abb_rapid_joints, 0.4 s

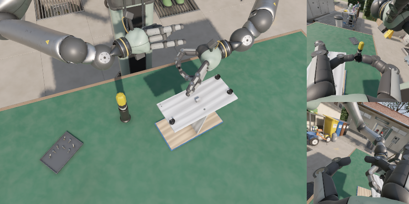R joints 26 51 -44 120 -43 39 105, 350 -2 1136, -26 97 -1, 85 23 46, 30, tips 0 -25 129, 23 102 129, 0 23 131, -23 102 129. L joints 39 51 -59 109 -34 22 143, 471 4 1054, 4 -97 -26, -99 -8 12, 16, tips 0 18 129, 23 -86 142, 0 -15 130, -23 -82 143. Torso joints 841. Base. Camera 863 -233 1634, -46 18 -87, 33 94 2
T_ROB_R: MoveAbsJ [26.1,51.5,-43.7,119.6,-43.3,38.6,105.0], vmax, fine, tool0;
T_ROB_R: g_MoveTo 30.1;
T_ROB_R: Set_thumb [0.0,-25.2,128.7];
T_ROB_R: Set_index [23.0,102.1,129.1];
T_ROB_R: Set_middle [0.0,22.6,130.8];
T_ROB_R: Set_ring [-23.0,102.4,129.4];
T_ROB_L: MoveAbsJ [38.6,50.9,-58.8,108.6,-33.8,22.3,142.6], vmax, fine, tool0;
T_ROB_L: g_MoveTo 15.6;
T_ROB_L: Set_thumb [0.0,17.9,129.0];
T_ROB_L: Set_index [23.0,-85.9,141.9];
T_ROB_L: Set_middle [0.0,-15.4,129.5];
T_ROB_L: Set_ring [-23.0,-82.2,143.3];
Set_torso [840.5];
Set_base [0.0,0.0,0.0];

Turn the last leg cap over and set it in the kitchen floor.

T_ROB_R: MoveAbsJ [22.4,54.1,-41.7,125.8,-40.9,36.7,107.2], vmax, fine, tool0;
T_ROB_R: g_MoveTo 30.2;
T_ROB_R: Set_thumb [0.0,-25.4,128.8];
T_ROB_R: Set_index [23.0,101.7,129.7];
T_ROB_R: Set_middle [0.0,23.6,130.4];
T_ROB_R: Set_ring [-23.0,102.1,129.4];
T_ROB_L: MoveAbsJ [60.5,37.0,-70.6,97.4,-56.2,14.8,129.0], vmax, fine, tool0;
T_ROB_L: g_MoveTo 1.0;
T_ROB_L: Set_thumb [0.0,15.1,127.8];
T_ROB_L: Set_index [23.0,-90.7,138.2];
T_ROB_L: Set_middle [0.0,-10.6,127.1];
T_ROB_L: Set_ring [-23.0,-82.6,142.5];
Set_base [-0.1,0.0,0.0];
